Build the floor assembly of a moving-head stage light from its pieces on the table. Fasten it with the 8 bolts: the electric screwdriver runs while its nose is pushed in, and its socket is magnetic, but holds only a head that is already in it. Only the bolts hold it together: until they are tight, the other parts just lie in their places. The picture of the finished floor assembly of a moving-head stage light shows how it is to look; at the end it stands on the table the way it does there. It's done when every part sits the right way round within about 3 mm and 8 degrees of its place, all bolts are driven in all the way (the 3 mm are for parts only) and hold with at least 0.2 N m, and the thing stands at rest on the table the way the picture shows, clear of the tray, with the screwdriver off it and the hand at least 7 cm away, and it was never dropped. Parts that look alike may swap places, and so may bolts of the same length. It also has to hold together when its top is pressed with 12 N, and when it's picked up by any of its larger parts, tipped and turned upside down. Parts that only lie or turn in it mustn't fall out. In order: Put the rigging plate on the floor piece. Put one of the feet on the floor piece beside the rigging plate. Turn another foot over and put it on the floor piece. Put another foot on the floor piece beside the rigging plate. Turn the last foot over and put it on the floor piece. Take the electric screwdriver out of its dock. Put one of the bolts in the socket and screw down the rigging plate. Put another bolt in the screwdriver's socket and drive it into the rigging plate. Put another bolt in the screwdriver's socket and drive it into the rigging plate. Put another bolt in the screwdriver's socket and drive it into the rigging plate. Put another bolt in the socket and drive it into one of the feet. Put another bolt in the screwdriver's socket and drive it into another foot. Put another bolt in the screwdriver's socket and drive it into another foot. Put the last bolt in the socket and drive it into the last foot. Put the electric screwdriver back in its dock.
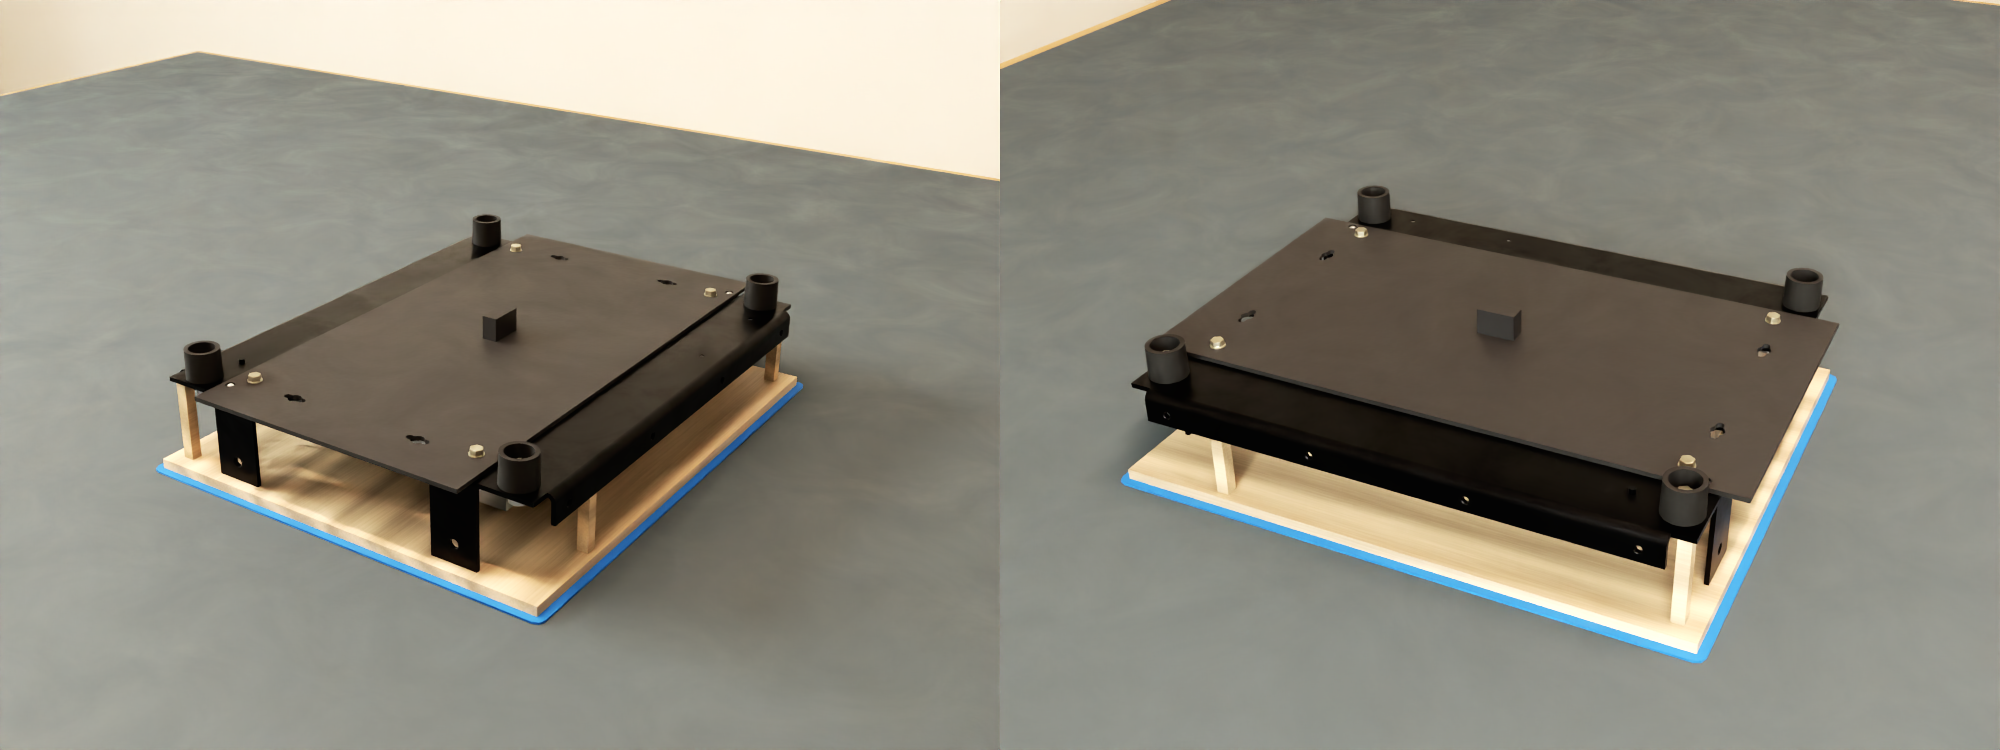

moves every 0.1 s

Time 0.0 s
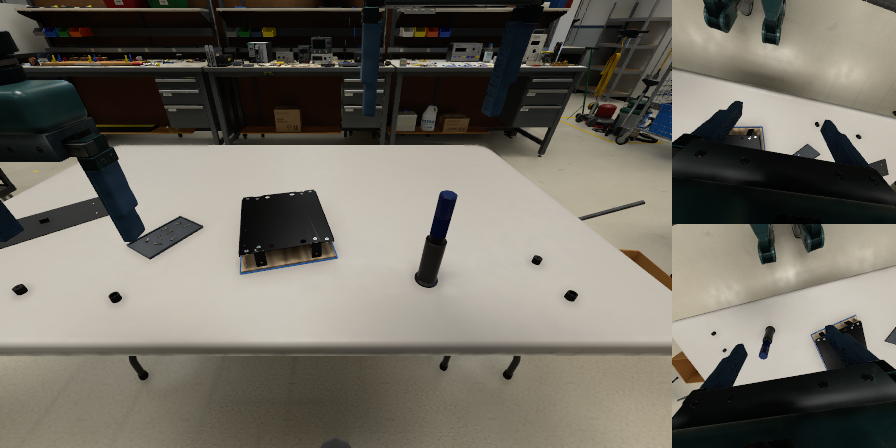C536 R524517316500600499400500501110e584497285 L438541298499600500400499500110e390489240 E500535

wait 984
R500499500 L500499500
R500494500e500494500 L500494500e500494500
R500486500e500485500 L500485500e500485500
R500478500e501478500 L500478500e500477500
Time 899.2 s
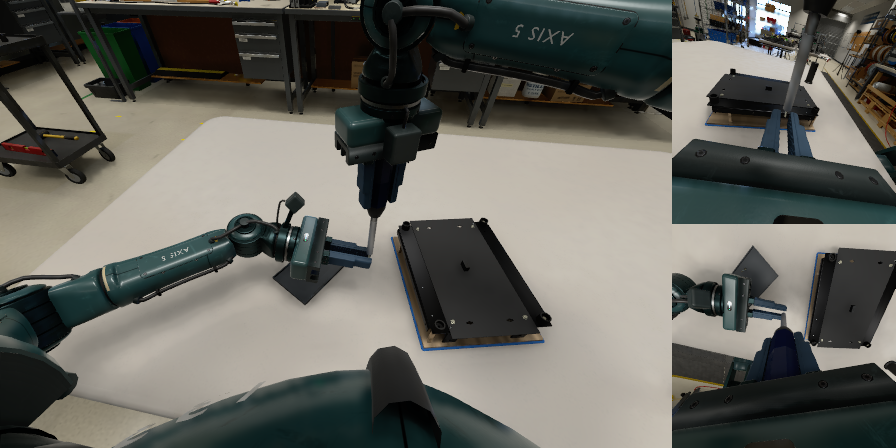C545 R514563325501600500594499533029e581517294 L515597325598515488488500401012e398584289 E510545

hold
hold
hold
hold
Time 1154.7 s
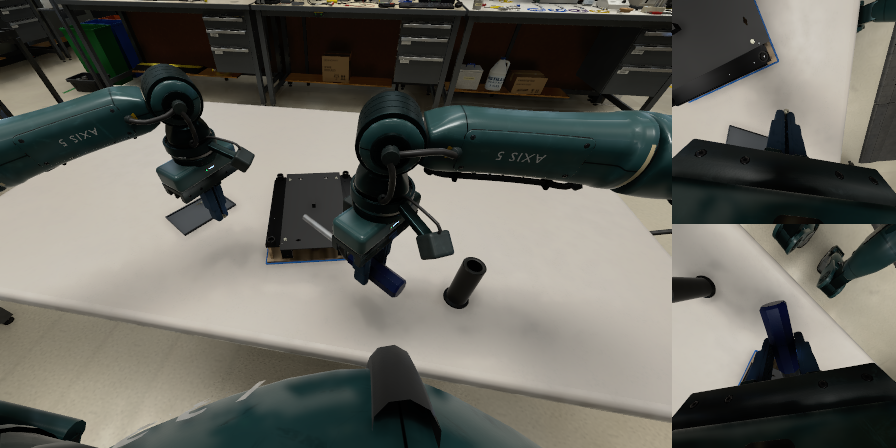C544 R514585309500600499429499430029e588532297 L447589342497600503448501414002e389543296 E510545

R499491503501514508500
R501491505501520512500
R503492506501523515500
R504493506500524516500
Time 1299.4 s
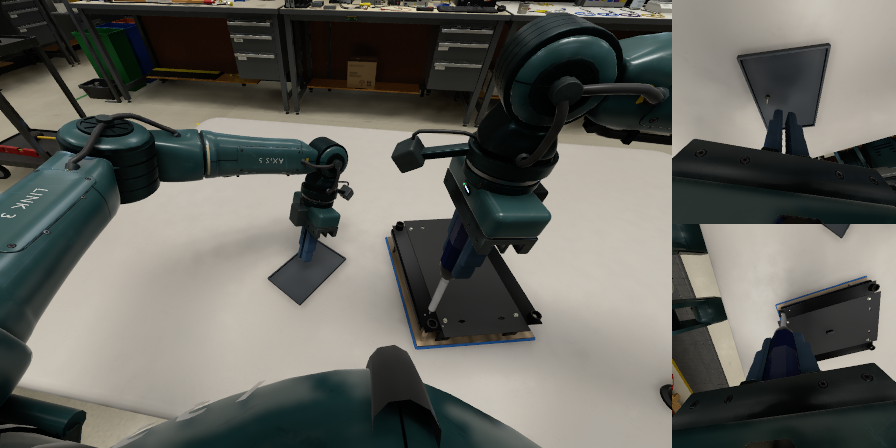C546 R537571303500600500498500600029e607519279 L481617341473591468554487417007e433544321 E510545

R507510493500492500500 L487499513505497519500
R503508497500497500500 L492501507504499513500
R501504500 L496501503502500506500
hold
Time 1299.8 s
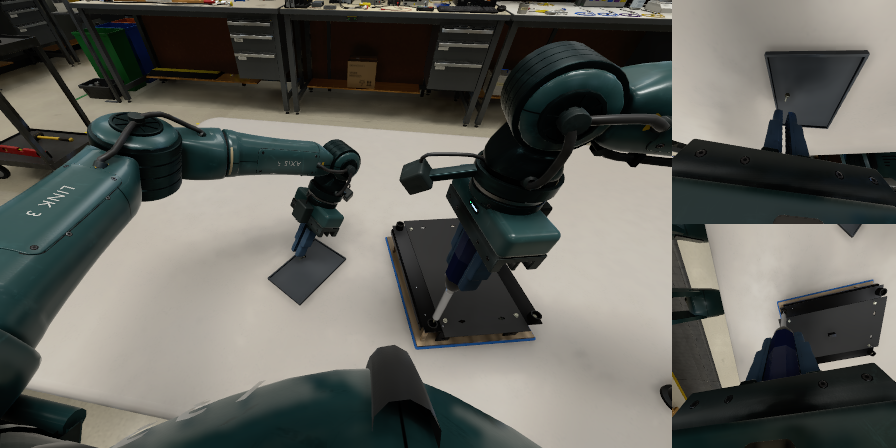C546 R538574302500600500492500600029e609522278 L478617344459587471557500418007e440544322 E510545

L500500500500500500500
hold
hold
hold
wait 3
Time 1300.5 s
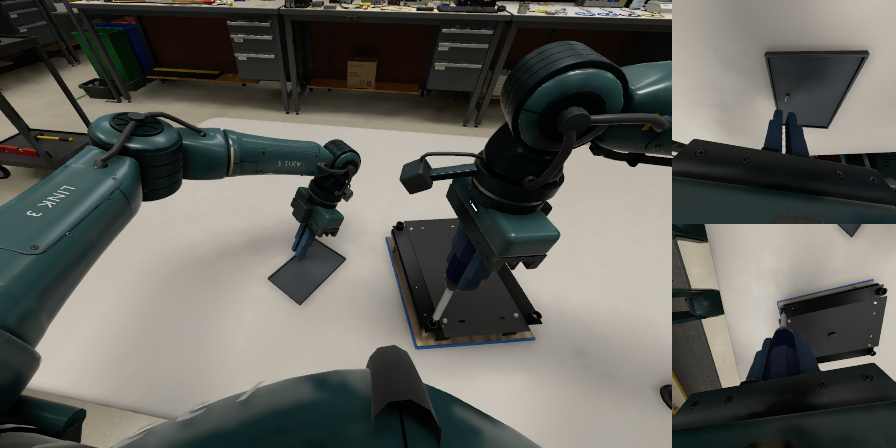C546 R538574302500600500493500600029e609522278 L478617344459587471557500418007e440544322 E510545

hold
hold
hold
hold
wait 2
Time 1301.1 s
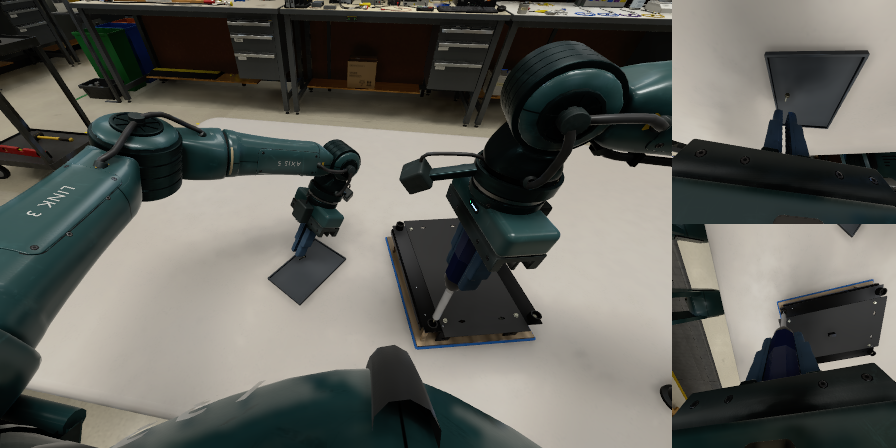C546 R538574302500600500493500600029e609522278 L478617344459587471557499418007e440544322 E510545

hold
hold
hold
hold
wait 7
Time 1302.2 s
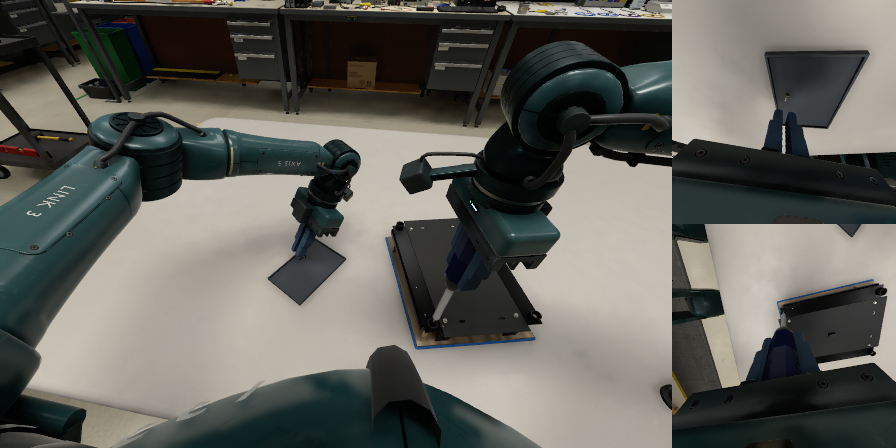C546 R538574302500600500493500600029e609522278 L478617344459587471557500418007e440544322 E510545

hold
hold
hold
hold
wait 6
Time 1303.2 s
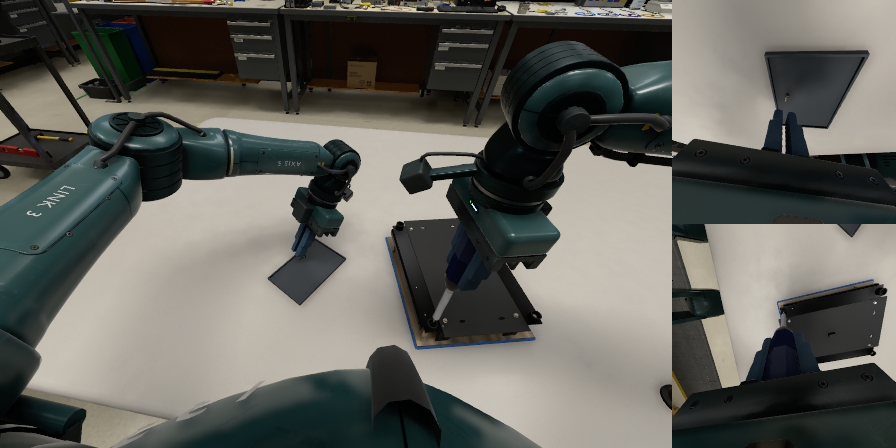C546 R538574302500600500493500600029e609522278 L478617344459587471557499418007e440544322 E510545

hold
hold
hold
hold
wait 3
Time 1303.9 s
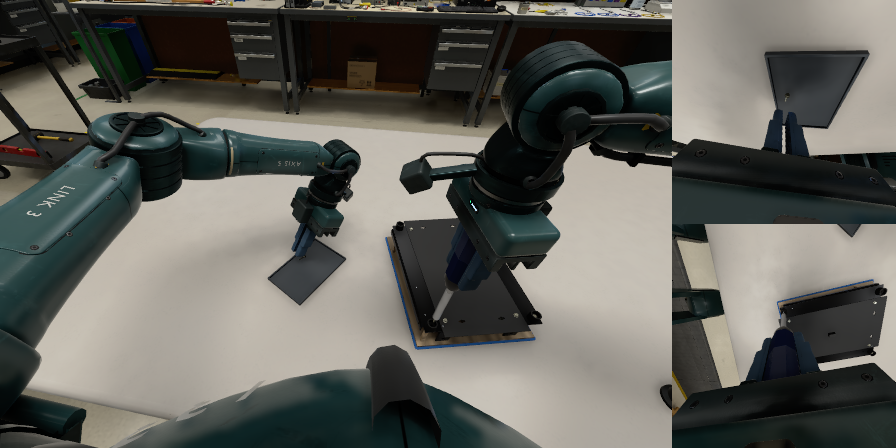C546 R538574302500600500493500600029e609522278 L478617344459587471557499418007e440544322 E510545

hold
hold
hold
hold
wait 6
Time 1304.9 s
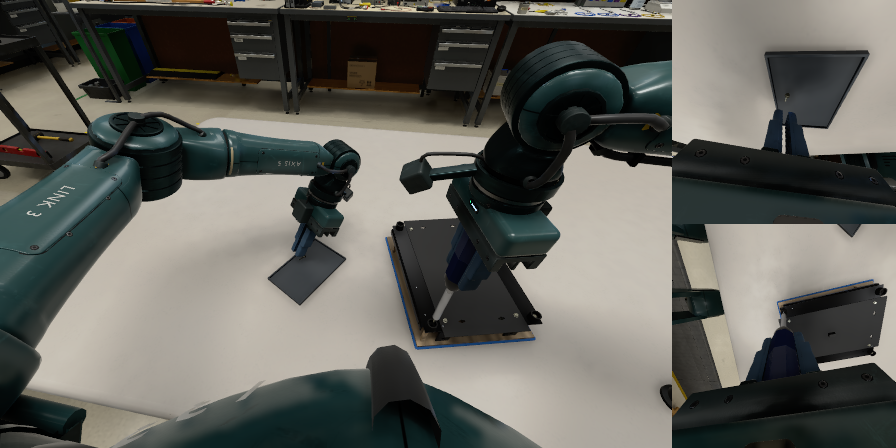C546 R538574302500600500493500600029e609522278 L478617344459587471557500418007e440544322 E510545

hold
hold
hold
hold
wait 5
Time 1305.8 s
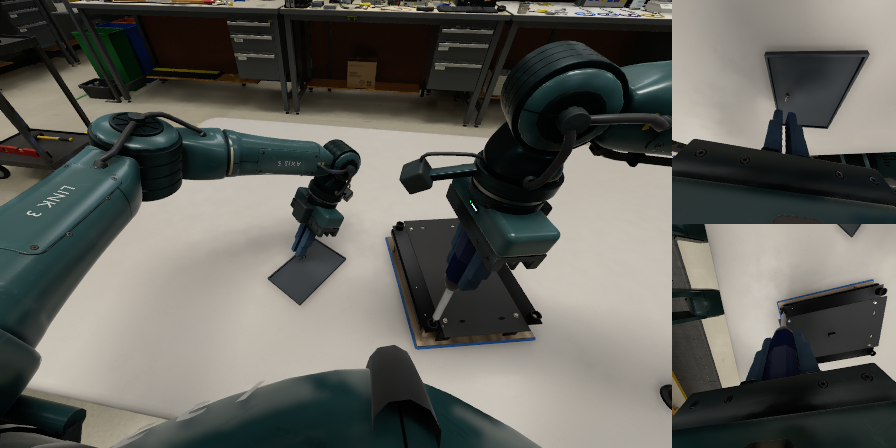C546 R538574302500600500493500600029e609522278 L478617344459587471557500418007e440544322 E510545

hold
hold
hold
hold
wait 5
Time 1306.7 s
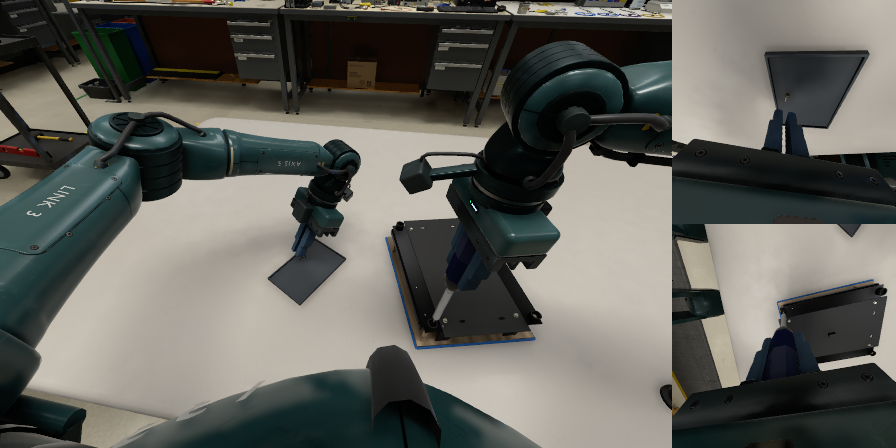C546 R538574302500600500493500600029e609522278 L478617344459587471557500418007e440544322 E510545

hold
hold
hold
hold
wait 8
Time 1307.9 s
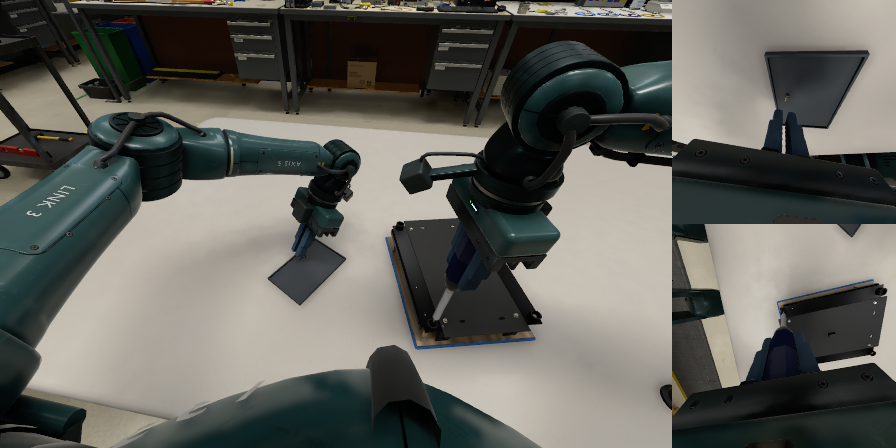C546 R538574302500600500493500600029e609522278 L478617344459587471557500418007e440544322 E510545

hold
hold
hold
hold
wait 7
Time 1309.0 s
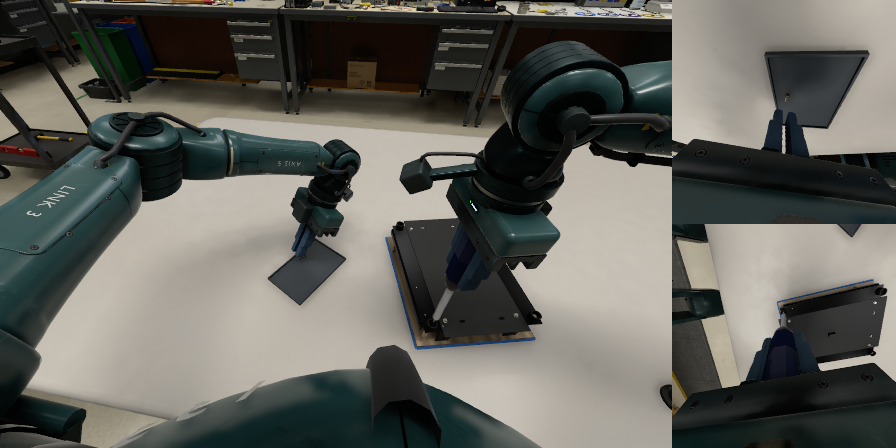C546 R538574302500600500493500600029e609522278 L478617344459587471557500418007e440544322 E510545

hold
hold
hold
hold
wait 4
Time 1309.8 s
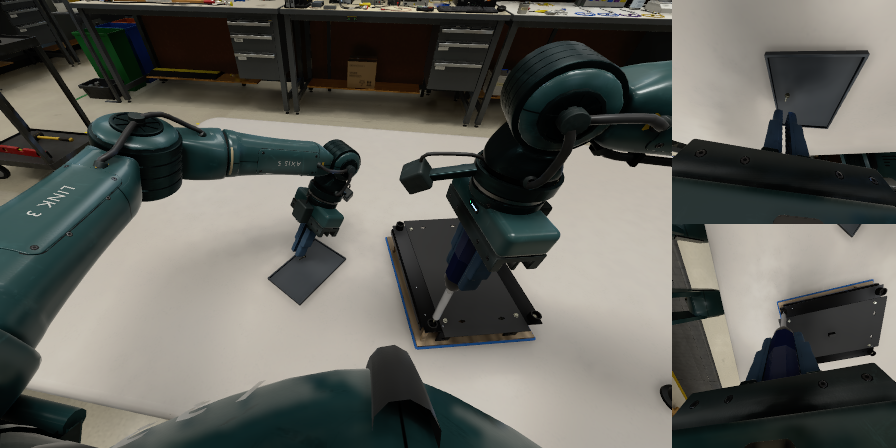C546 R538574302500600500493500600029e609522278 L478617344459587471557500418007e440544322 E510545

hold
hold
hold
hold
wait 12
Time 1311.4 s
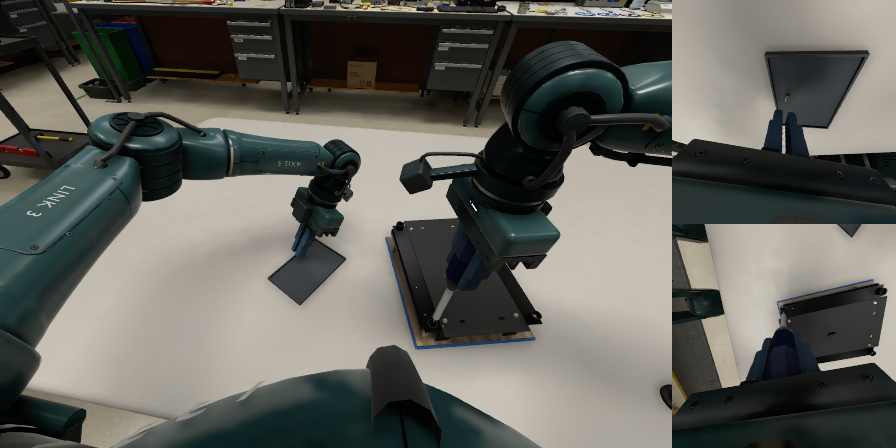C546 R538574302500600500493500600029e609522278 L478617344459587471557500418007e440544322 E510545

hold
hold
hold
hold
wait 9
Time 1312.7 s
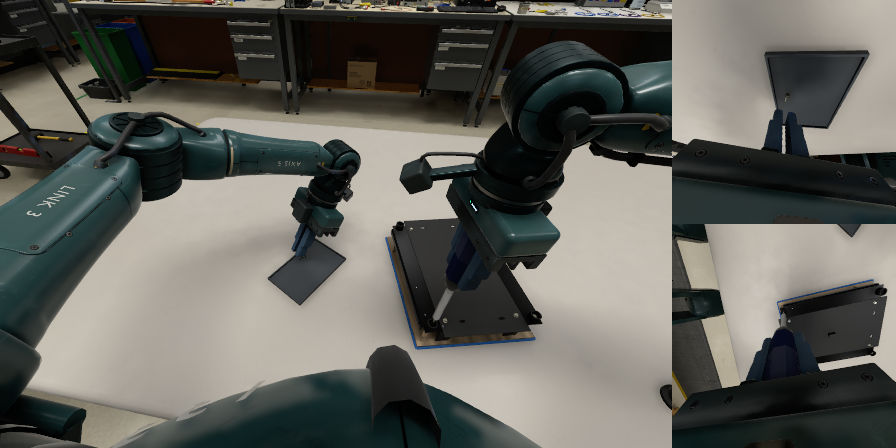C546 R538574302500600500493500600029e609522278 L478617344459587471557500418007e440544322 E510545

hold
hold
hold
hold
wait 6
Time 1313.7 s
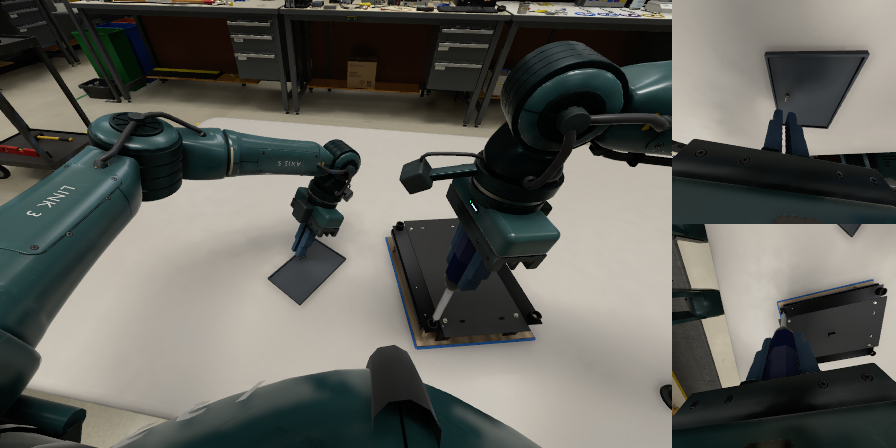C546 R538574302500600500493500600029e609522278 L478617344459587471557500418007e440544322 E510545

hold
hold
hold
hold
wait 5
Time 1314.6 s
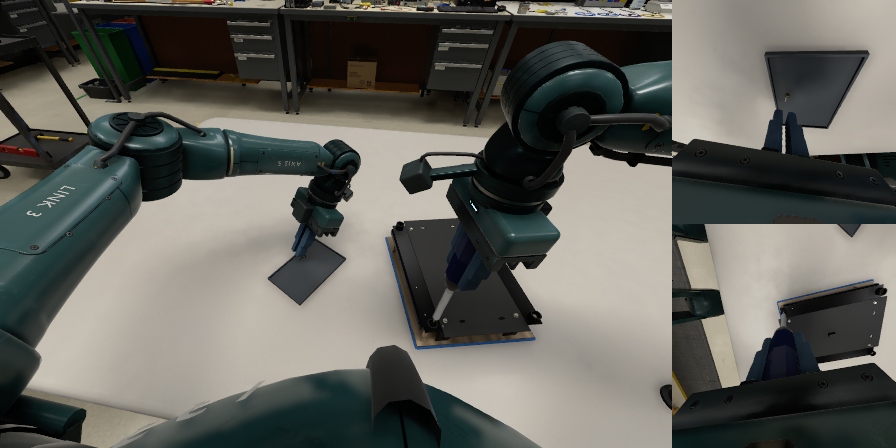C546 R538574302500600500493500600029e609522278 L478617344459587471557500418007e440544322 E510545

hold
R500501500
R499503500
R499505499
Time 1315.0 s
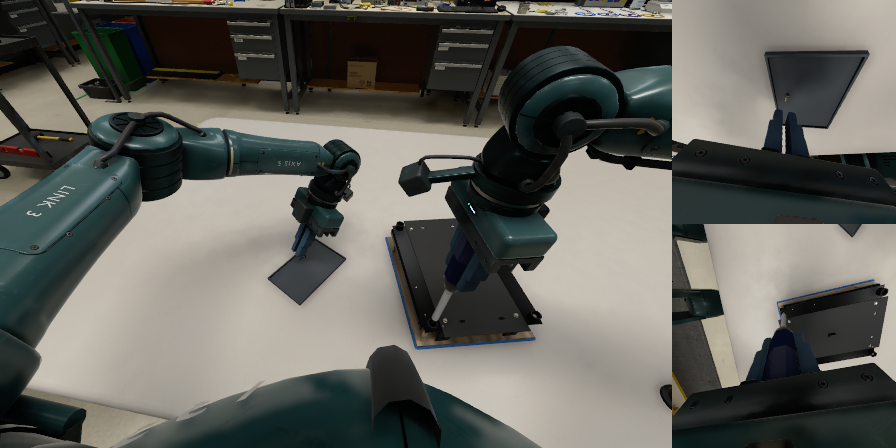C546 R538575302500600500493500600029e609522278 L478617344459587471557500418007e440544322 E510545

R499505499
R500505500
R500504501
R500504500
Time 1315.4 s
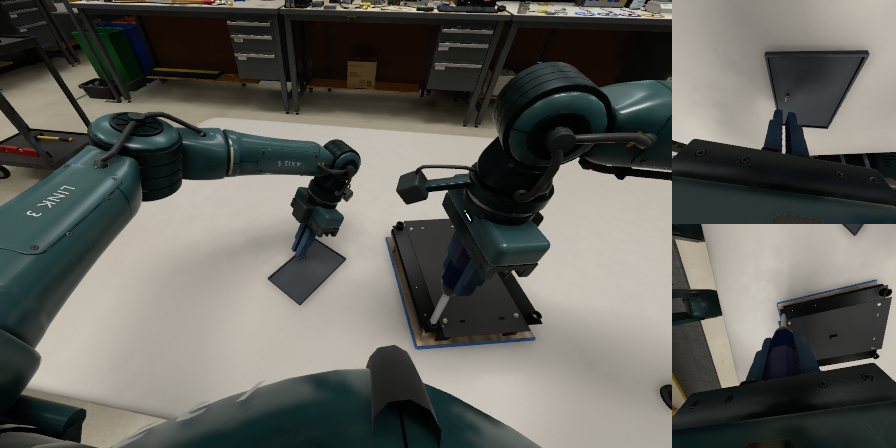C546 R538577302500600500493500600029e609524278 L478617344459587471557500418007e440544322 E510545

R500503500
hold
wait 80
R501499501
hold
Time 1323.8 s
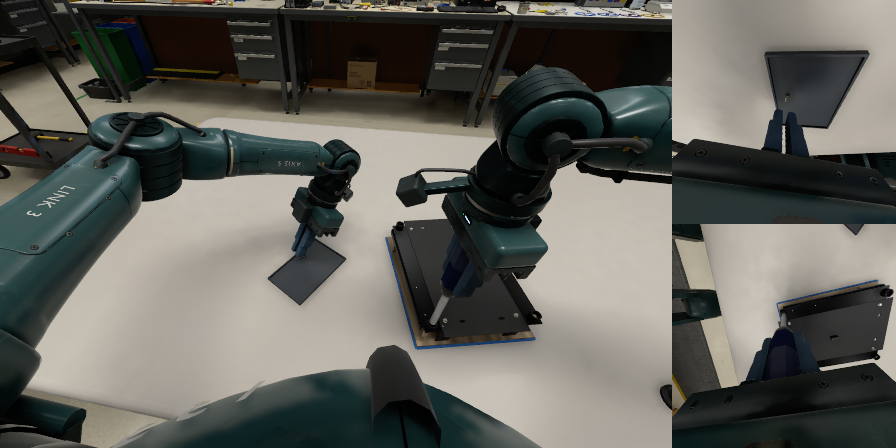C546 R538578302500600500492500600029e609524278 L478617344459587471557499418007e440544322 E510545

hold
R501499500
hold
hold
hold
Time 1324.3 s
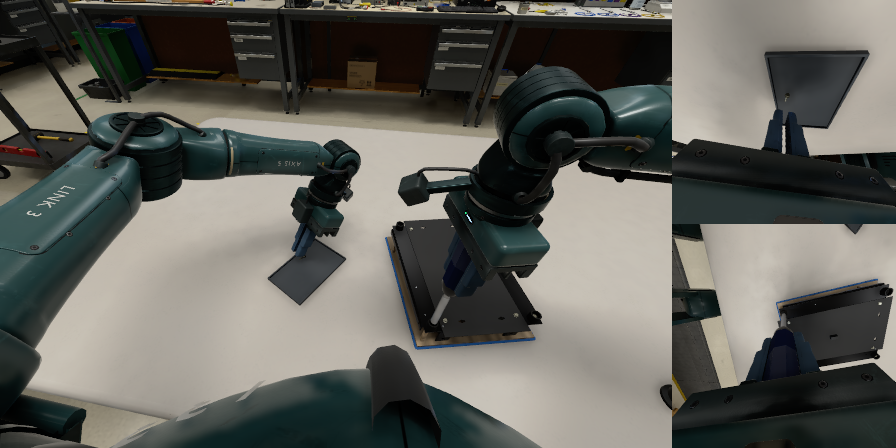C546 R538578302500600500493500600029e610524278 L478617344459587471557500418007e440544322 E510545

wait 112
R500499501
hold
hold
R500500500
hold
